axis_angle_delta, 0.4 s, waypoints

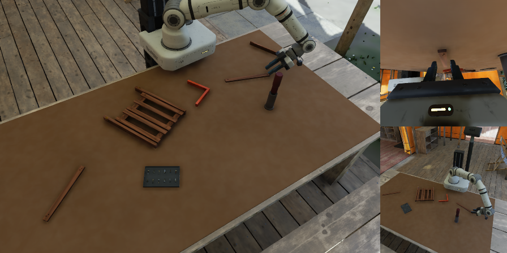R 430 357 800, -30 -71 -64, 92 -39 0, 34. Base. Camera 1200 -693 1849, -51 35 -78, 56 83 1

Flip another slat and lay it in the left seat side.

position: -0.1 0.1 -2.5; gripper: 3.3
base: 0.0 0.0 0.0
